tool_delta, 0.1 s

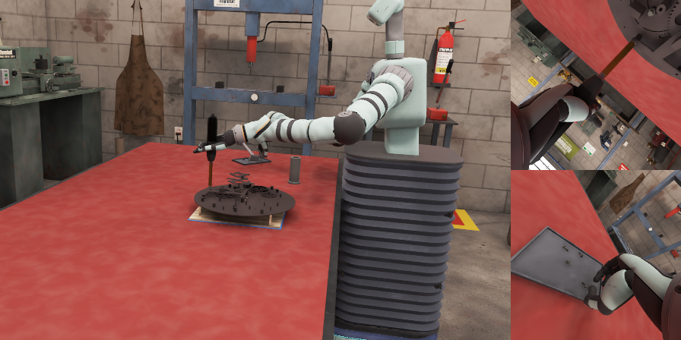R 57 481 2108, 1 100 0, -31 0 95, 3, tips 15 28 90, 15 51 92, 5 36 62. L -152 319 1464, -76 17 -63, 59 -23 -77, 0, tips 14 -58 96, 17 -62 105, 4 -31 101. Base. Camera 501, 1 25 97, 100 -5 0

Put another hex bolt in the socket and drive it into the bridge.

R500500500500500500499t499500500i500500500m500501500 L504500500500500500500t503479483i500508498m501505497
